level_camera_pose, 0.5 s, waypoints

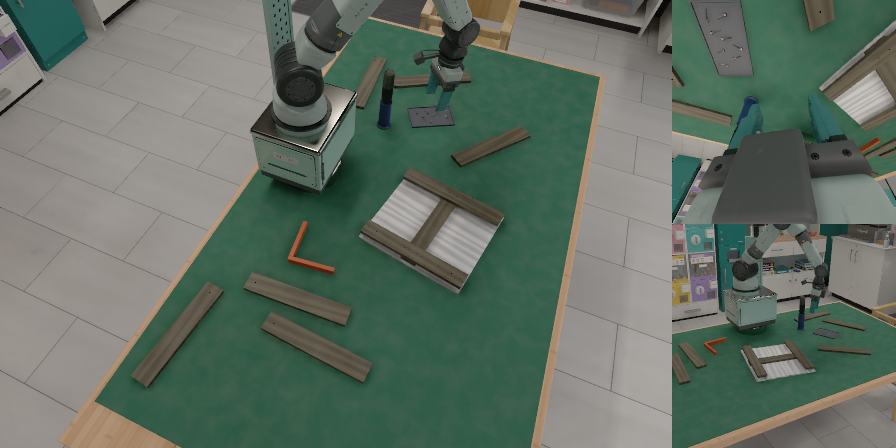R 297 913 1065, -10 99 -3, 27 0 -96, 66. Camera 1108, 0 83 56, 100 0 0
R574728516490599497527500404066

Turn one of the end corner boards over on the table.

R549744555487598487573501432066
